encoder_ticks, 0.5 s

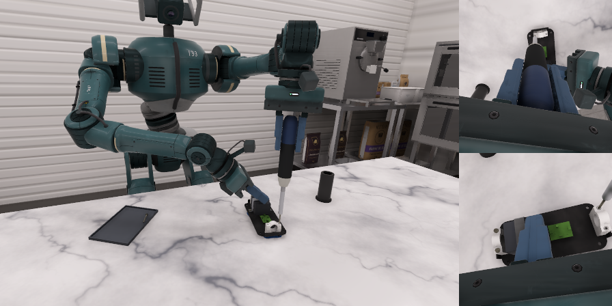R joints 59 11 -76 71 -100 40 -27, 535 127 57, 20 74 -64, 96 -26 0, 0. L joints 96 12 -88 45 -88 94 -2, 620 122 225, 2 -1 -100, -58 -81 0, 31. Torso joints 356. Base. Camera 1051 -213 373, -86 40 -31, 41 91 4
2724,2177,1179,2861,911,2502,1739,0,3135,2184,1046,2565,1044,3123,2028,31,356,0,0,2048

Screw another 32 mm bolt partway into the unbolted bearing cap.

2724,2177,1179,2862,911,2502,1739,0,3127,2188,1044,2576,1041,3114,2035,1,356,0,0,2048
